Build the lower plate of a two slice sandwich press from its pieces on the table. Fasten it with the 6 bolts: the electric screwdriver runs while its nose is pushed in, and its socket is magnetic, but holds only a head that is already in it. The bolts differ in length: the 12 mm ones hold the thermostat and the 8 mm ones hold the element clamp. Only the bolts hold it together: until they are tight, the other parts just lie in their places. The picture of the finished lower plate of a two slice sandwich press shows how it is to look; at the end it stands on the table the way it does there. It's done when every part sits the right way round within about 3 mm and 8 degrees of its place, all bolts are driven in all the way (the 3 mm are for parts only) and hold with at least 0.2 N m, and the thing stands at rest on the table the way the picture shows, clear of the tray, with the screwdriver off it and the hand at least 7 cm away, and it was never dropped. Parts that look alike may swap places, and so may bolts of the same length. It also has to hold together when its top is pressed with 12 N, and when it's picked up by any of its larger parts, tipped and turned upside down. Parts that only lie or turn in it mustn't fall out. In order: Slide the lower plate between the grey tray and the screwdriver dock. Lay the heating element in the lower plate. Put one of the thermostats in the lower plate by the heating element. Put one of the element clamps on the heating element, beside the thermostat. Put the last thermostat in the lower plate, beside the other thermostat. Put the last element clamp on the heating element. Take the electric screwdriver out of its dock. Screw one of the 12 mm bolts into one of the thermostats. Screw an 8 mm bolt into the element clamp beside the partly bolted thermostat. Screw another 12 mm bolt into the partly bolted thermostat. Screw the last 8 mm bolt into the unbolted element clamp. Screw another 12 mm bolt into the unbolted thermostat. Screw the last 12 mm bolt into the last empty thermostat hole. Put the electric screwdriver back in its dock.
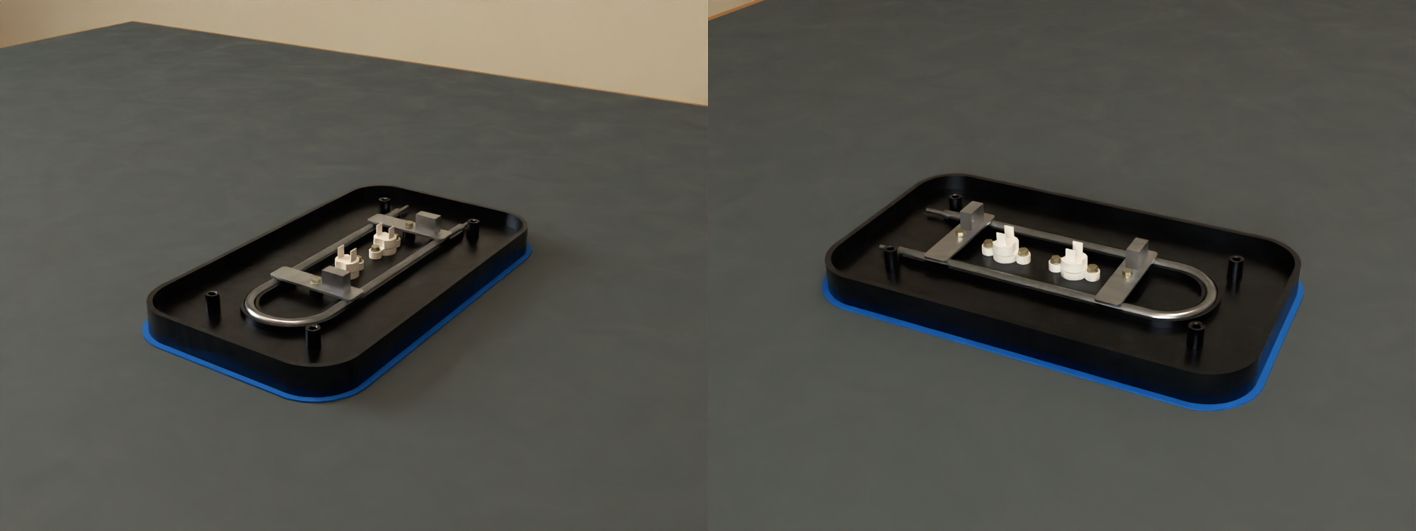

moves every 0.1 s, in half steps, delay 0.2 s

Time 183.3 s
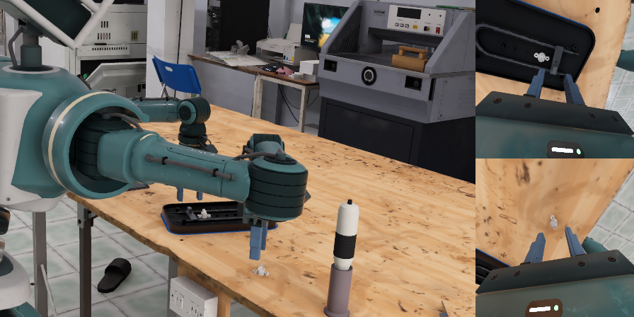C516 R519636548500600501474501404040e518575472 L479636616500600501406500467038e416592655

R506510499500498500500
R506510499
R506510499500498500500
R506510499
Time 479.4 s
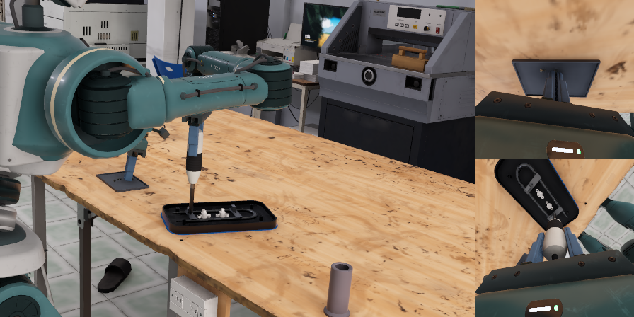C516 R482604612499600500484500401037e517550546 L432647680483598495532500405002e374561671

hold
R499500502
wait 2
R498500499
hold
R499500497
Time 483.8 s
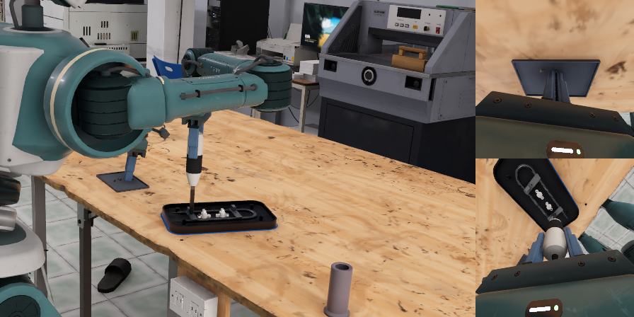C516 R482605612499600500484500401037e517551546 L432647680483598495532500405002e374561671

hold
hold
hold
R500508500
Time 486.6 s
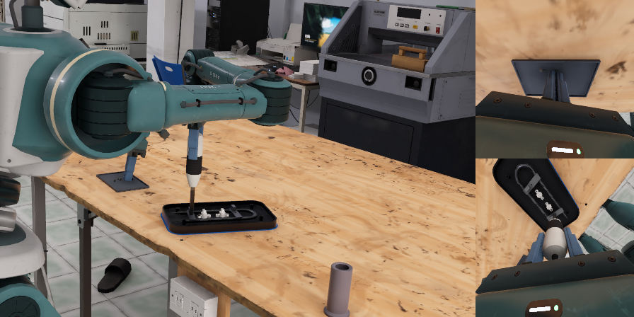C516 R482606612499600500484500401037e517557546 L432647680483598495532500405002e374561671

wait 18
R500506500 L500498500
R500500500 L500480500
R500492500 L498460499
R500482500 L505444492499502494500
R501472498 L514440478499504490500
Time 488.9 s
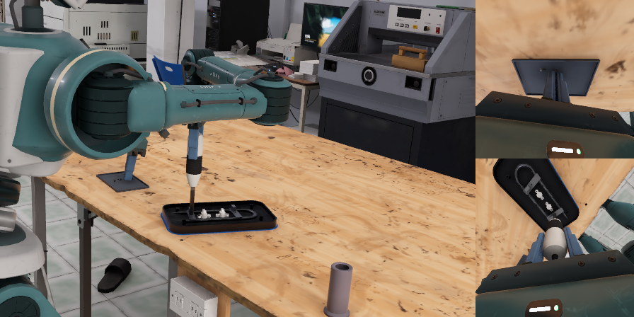C516 R482606612499600500484499401037e517557546 L432645680483598495532501405002e373560671

R506448494 L532454454499506480500
R514438485 L548474431496508469500
R531442468 L560494415495512463500e487500498
R548456448e527490441 L567502410495514461500
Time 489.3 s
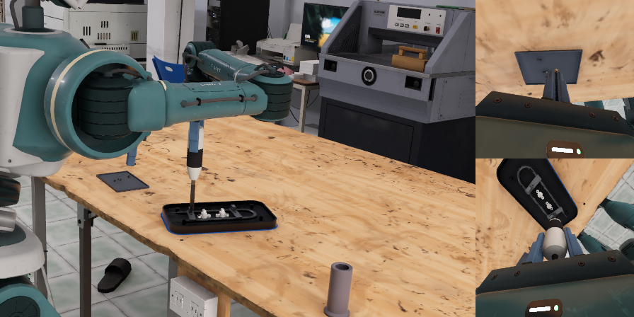C516 R482600612499600500484500401037e517554546 L435634675491599495530498405002e368557671

R564468435e532488423 L570504407496514459500e503510499
R567478431e527480415 L568504411496512459500
R555476443 L568498411499512458500e513510502
R540486454 L564504410500512460500
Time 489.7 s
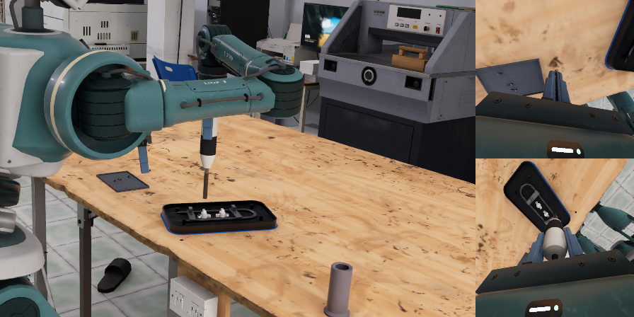C516 R492591602499600500484500401037e522551535 L449634657517598492519489402002e367559671

R529486471 L566500414501510458500
R521492478 L564502413501510458500
R513494487 L563502412501510458500
R508496491 L564500413503510459500
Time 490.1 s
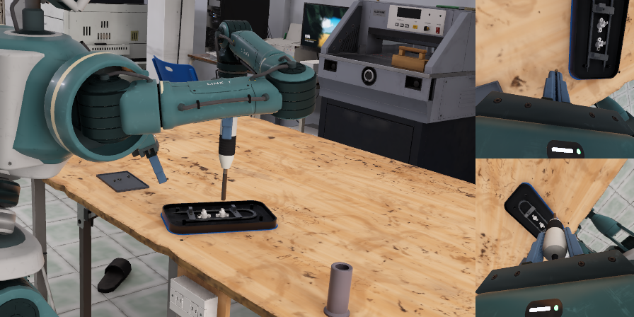C516 R501587592499600500484500401037e525548522 L463634638545589490507485401002e371562671

L564498413504510457500
L564496410506508458500
L562496414506506458500
L560496415509506458500e533602450
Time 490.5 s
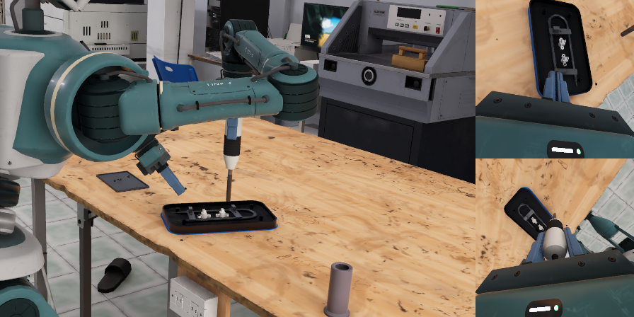C516 R503587590499600500484500401037e526548520 L476633620568572487495487401002e379574670

L558498416509504458500
L557498418508504459500
L553502434506504468500
L549504455504502479500
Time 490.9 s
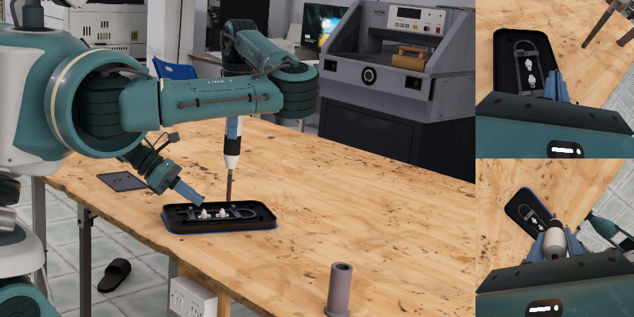C516 R503587590499600500484500401037e526547520 L489632602585550486487495401002e387594660

R500496500 L538508475502500489500
L527508489
L519506496501500498500
L514504497
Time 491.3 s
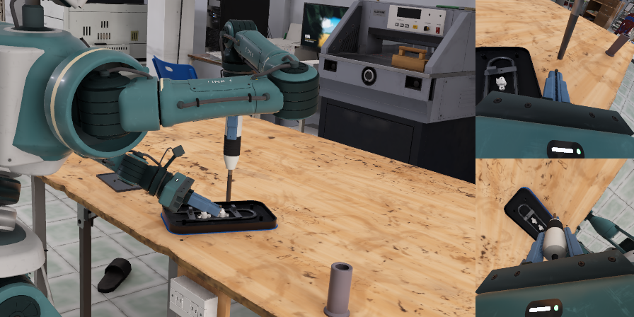C516 R503587590499600500484500401037e526547520 L499632591592535486485500401002e393606650

hold
hold
L499502502
hold
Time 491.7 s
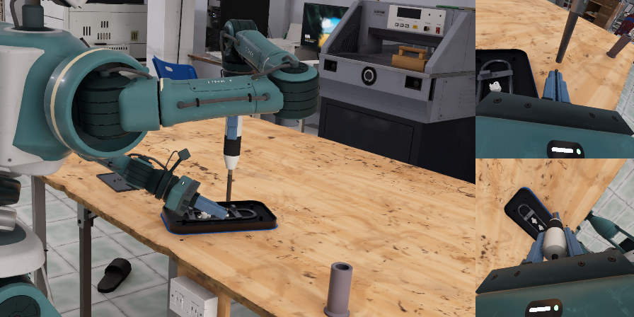C516 R503587590499600500484500401037e526547520 L502633590593535486485500401002e396607649

hold
L500500500
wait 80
R498500499
R498506499
R498508499
R498508499
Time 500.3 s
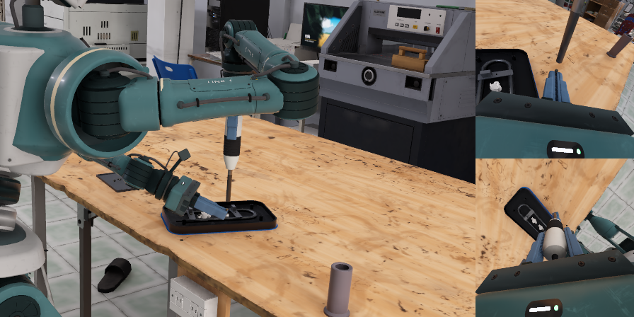C516 R503587590499600500484500401037e526547520 L502633590593535486485500401002e396607649

R498508499
R500510500
R500508500
R500506500
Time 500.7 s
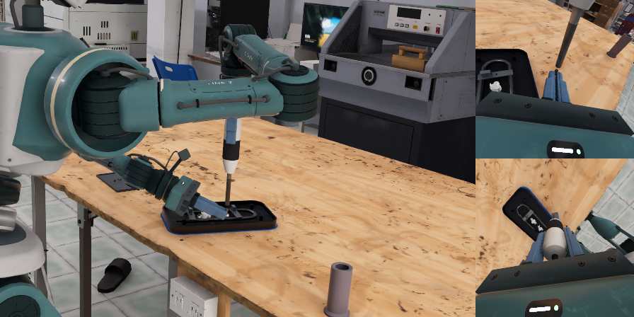C516 R503590590499600500484500401037e526549519 L502633590593535486485500401002e396607649

R500504500
R500504500
hold
R498502499
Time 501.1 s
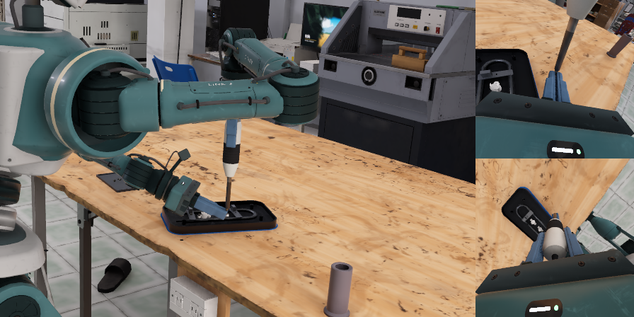C516 R503591590499600500484500401037e526549519 L502633590593535486485500401002e396607649

R498504499
R500496500
L500496500
hold
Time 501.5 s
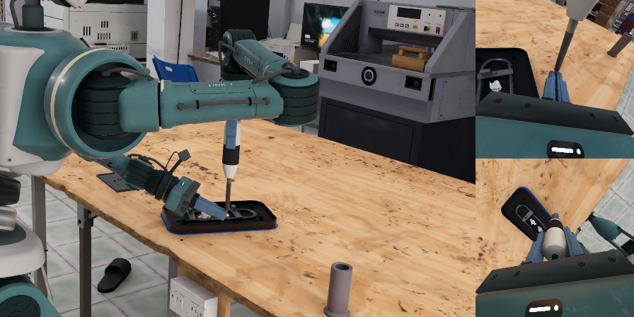C516 R503592590499600500484500401037e526550519 L502634590592535486485500401002e396607649

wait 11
R497500501
R496500502
R496500502
R497500501
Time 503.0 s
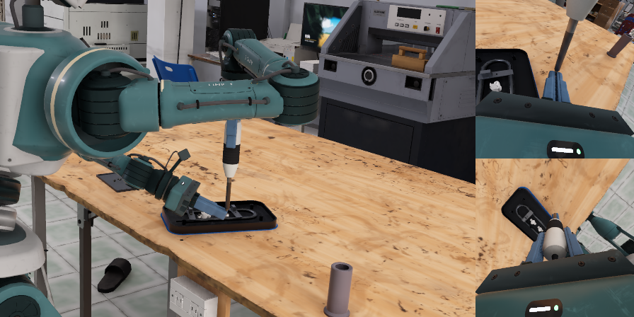C516 R503591590499600500484500401037e526550519 L502634590593535486485500401002e396607649

R497500498
R499498497
R502498497502510501500
R504500498500526500500
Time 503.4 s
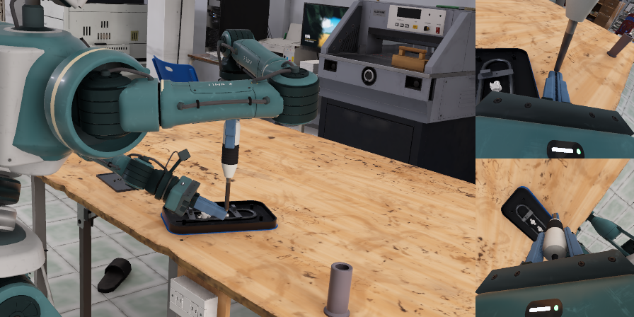C516 R502592590500600500484500401037e526550520 L502634590593535486485500401002e396607649

R503500499500536500500
R501500503500540500500
R501500503500540500500
R499498502500540500500
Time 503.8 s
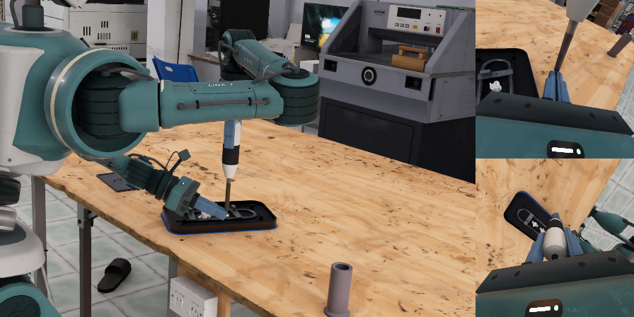C516 R503592590499600501469500405037e526550519 L502634590593535486485500401002e396607649

R497498501500540500500
R497498498501540498500 L498500499500500500490
R499498497500530500500
R501498498500514500500 L500500500
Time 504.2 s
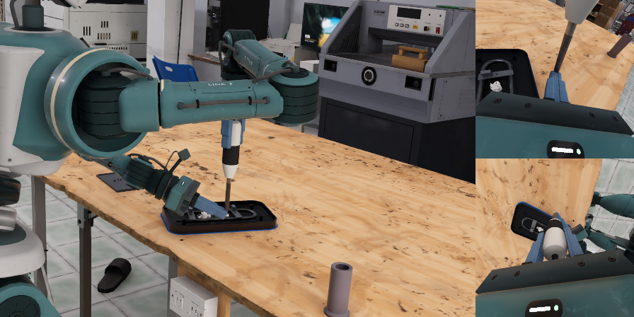C516 R503592590499600500443499418037e526550519 L502633590593535486485500401000e396607649

hold
hold
hold
L500500500500500500504
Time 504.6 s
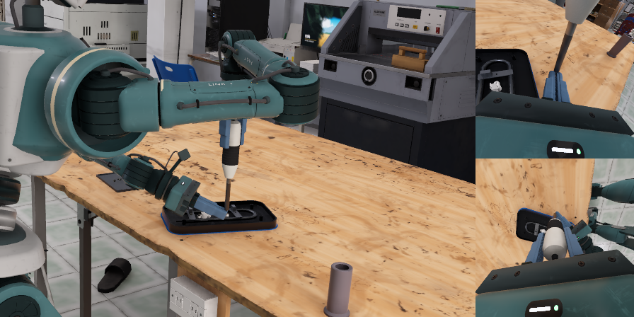C516 R503592589499600500432499427037e526549519 L502633590593535486485500401002e396607649

hold
hold
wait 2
Re501532506
hold
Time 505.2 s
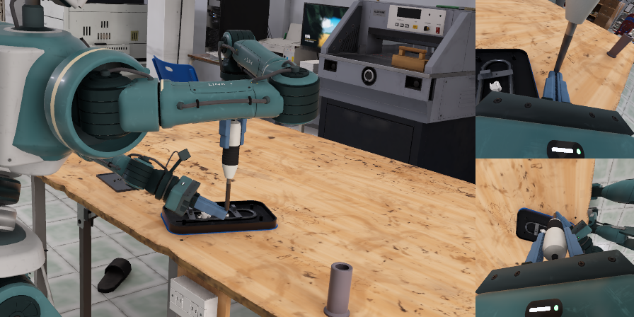C516 R503592589499600500432499426037e526549519 L502633590593535486485500401002e396607649

hold
hold
hold
hold
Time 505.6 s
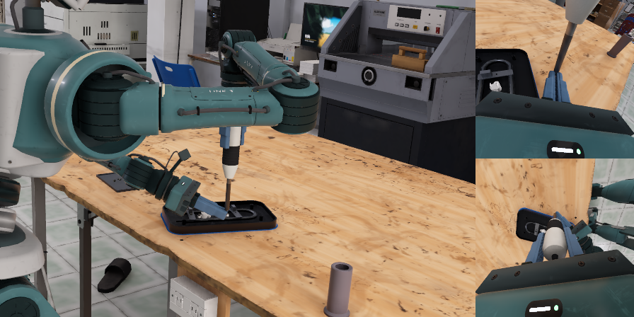C516 R503592589499600500432499426037e526554520 L502633590593535486485500401002e396607649

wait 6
L500500500500500500515
L500500500500500500507
hold
hold
hold
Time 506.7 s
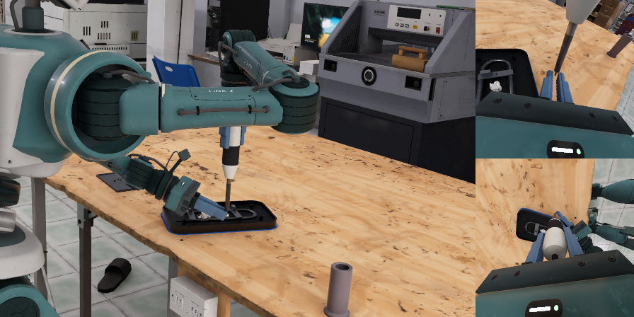C516 R503592589499600500432499426037e526554520 L502634590593535486485500401010e396607649

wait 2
R499490502
R499480502e498480499
R500476500 Le498496499
R501478498
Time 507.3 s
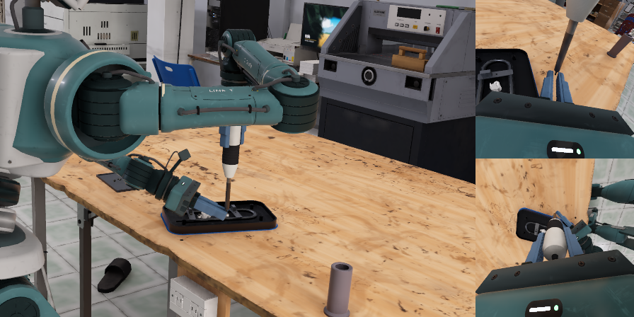C516 R503591590499600500432499426037e526553520 L502634590593535486485500401008e396607649

R501486498
R498496499
hold
hold
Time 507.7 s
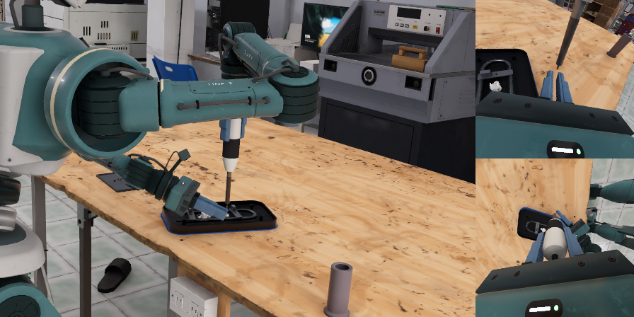C516 R503588589499600500432499426037e526549520 L502634590593535486485500401008e396607649

hold
hold
hold
hold
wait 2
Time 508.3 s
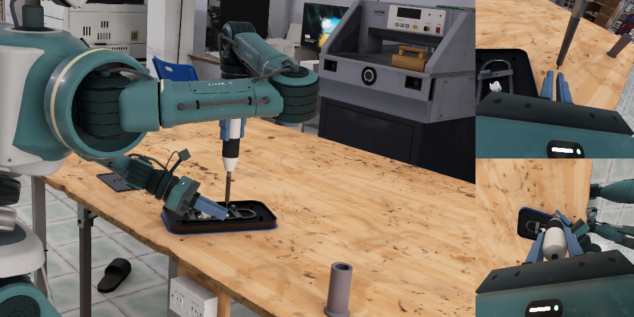C516 R502588589499600500432499426037e526549520 L502634590593535486485500401008e396607649

hold
hold
hold
hold
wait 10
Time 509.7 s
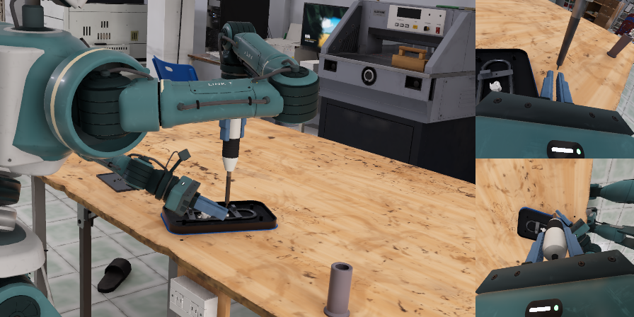C516 R502588589499600500432499426037e526549520 L502634590593535486485500401008e396607649

hold
hold
hold
hold
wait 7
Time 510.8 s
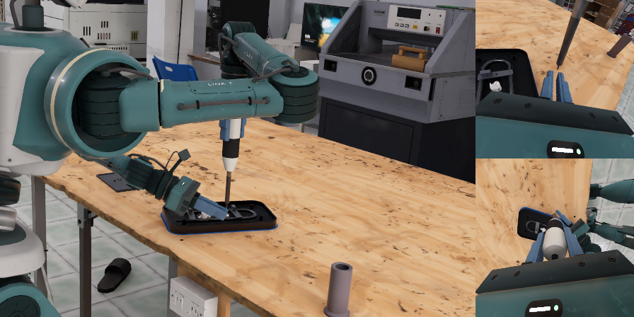C516 R502588589499600500432499426037e526549520 L502634590593535486485500401008e396607649

hold
hold
hold
hold
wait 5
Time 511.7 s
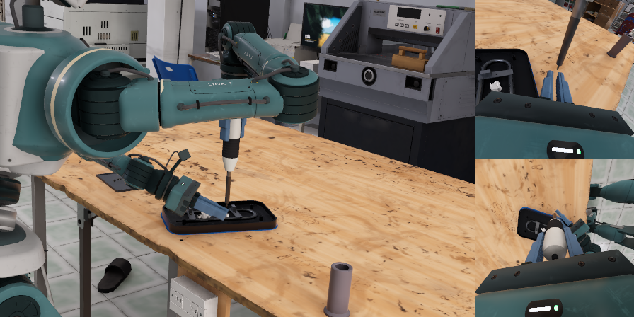C516 R502588589499600500432499426037e526549520 L502634590593535486485500401008e396607649

hold
hold
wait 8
L497500501
L482496505499500502500
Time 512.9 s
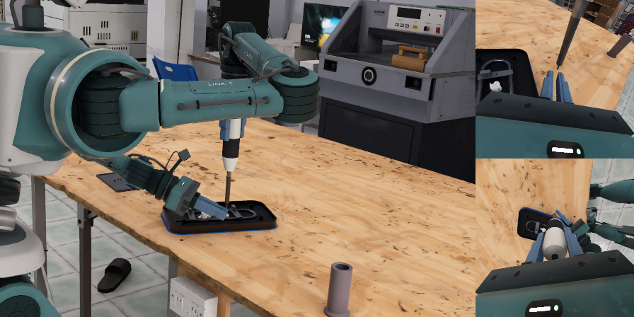C516 R502588589499600500432499426037e526549520 L502634590593535486485500401008e396607649

L464490515495498504503
L450490536481490514503
L445494562465482527497
R495500516 L442498581455478535500
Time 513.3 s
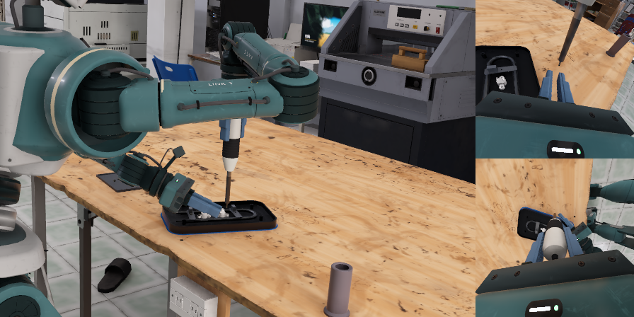C516 R502588589499600500432499426037e526549520 L497632592592537486486497401011e393606651

R487504534 L439500589450474539500
R477510557e488496554 L438502591451470542500
R471514574 L438504591453468543500
R467518583 L435504591453464543500
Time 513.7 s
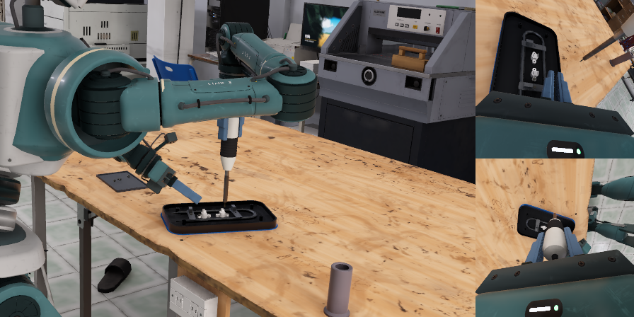C516 R501589594499600500432499426037e525549523 L484632609583555486508464407006e381595661

R465522582503500499500 L431504594455462542500
R472526565 L434502593460458543500
R483530541 L438502594461456544500
R494530520 L441502593464454543500
